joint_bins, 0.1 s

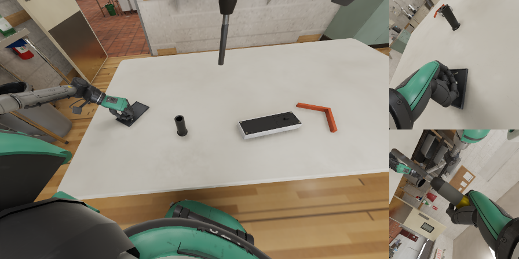R joints 92 28 -50 104 -63 47 70, 447 124 512, 56 82 -8, -83 56 -7, 0, tips 35 61 104, 20 35 71, 6 35 71, -9 30 66, -21 29 64. L joints 73 84 -92 69 -38 65 77, 418 512 -1, 1 -3 -100, -40 91 -4, 0, tips 17 -39 106, 19 -53 108, 7 -43 73, -10 -40 65, -22 -39 59. Torso joints 210. Base. Head 20 46. Camera 145 28 488, 52 24 -82, 34 -94 -6

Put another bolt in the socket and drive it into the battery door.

128 128 128 128 128 128 128 0 128 128 128 128 128 128 128 128 128 128 128 128 128 128 128 128 128 128 128 128 128 128 0 128 128 128 128 128 128 128 128 128 128 128 128 129 128 127 128 128 128 128 128 128
